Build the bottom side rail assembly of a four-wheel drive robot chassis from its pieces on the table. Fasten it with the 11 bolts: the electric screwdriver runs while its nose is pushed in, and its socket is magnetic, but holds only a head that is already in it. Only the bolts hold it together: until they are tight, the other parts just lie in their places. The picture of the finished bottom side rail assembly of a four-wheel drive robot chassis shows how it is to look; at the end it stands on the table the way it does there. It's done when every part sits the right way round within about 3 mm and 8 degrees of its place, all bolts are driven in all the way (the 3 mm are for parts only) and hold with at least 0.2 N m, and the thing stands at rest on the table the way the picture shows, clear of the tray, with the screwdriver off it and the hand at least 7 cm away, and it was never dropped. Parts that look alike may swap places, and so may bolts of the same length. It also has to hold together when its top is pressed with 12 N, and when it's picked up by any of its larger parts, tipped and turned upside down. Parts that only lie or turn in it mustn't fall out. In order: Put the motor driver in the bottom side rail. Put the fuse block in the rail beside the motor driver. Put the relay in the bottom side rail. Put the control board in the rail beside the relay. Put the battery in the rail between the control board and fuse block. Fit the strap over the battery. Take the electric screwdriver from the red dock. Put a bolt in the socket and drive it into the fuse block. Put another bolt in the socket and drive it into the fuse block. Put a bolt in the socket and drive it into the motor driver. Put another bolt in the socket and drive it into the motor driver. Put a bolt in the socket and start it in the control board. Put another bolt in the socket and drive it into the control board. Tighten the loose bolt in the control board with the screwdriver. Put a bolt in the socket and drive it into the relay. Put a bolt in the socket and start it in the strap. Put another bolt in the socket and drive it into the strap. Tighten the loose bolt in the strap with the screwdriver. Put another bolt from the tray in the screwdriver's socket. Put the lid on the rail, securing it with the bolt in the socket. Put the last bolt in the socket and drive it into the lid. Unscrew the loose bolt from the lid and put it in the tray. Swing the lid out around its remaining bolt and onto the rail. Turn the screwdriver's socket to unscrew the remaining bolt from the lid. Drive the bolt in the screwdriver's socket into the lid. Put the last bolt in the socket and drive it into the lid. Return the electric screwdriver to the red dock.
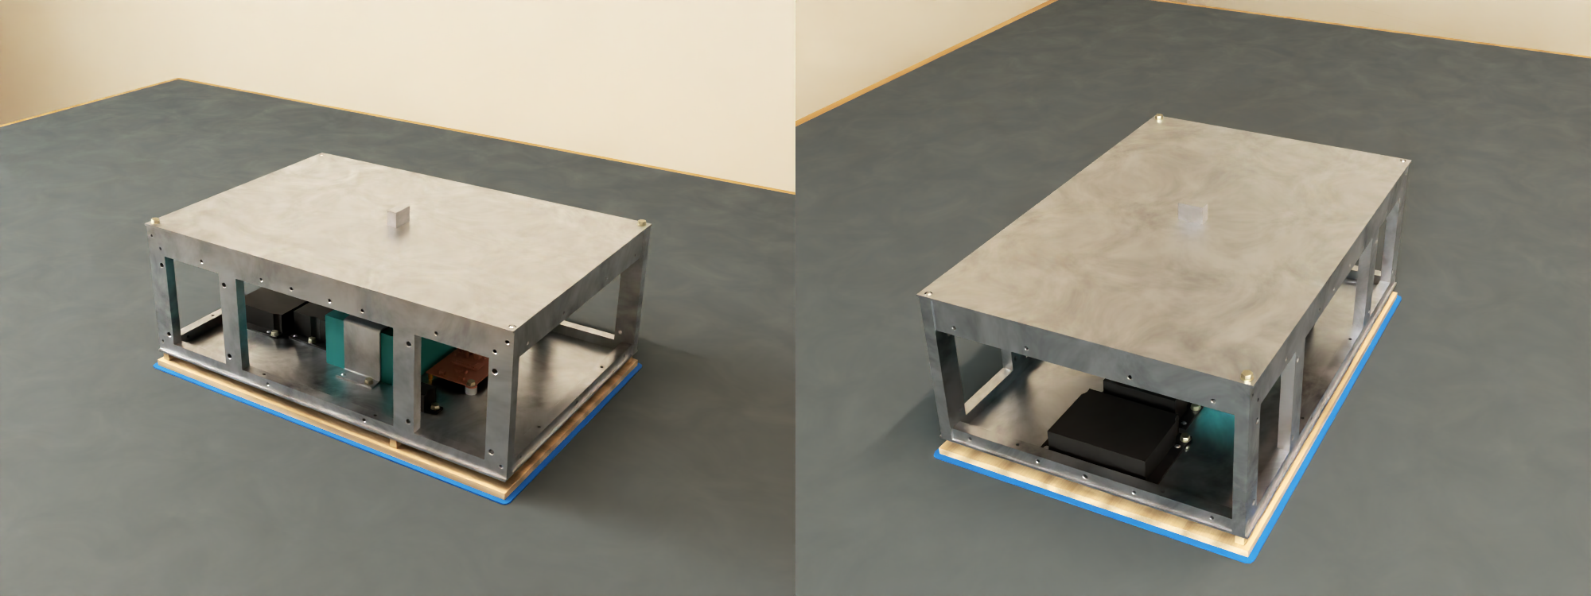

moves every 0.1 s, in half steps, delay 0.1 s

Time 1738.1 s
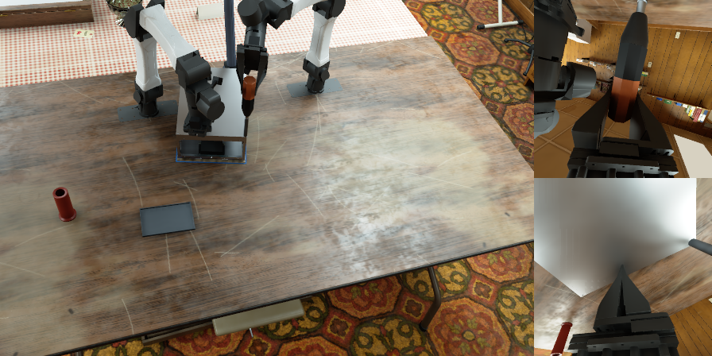C551 R481796530511599496597489478000 L511753527496531405600500495034

hold
hold
hold
hold
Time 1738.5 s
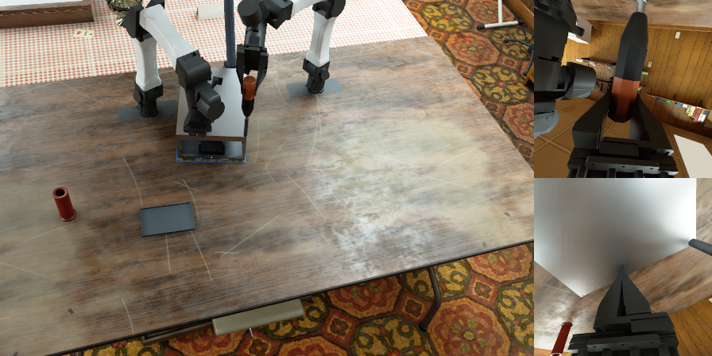C551 R481796530511599496597489478000 L511753527496531405600500495034

hold
hold
hold
hold
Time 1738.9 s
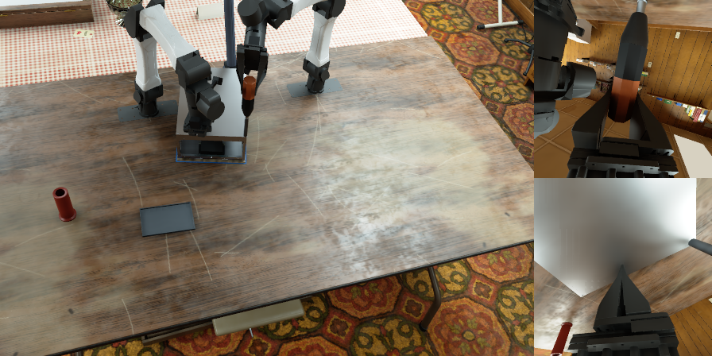C551 R481796530511599496597489478000 L511753527496531405600500495034

hold
hold
hold
hold
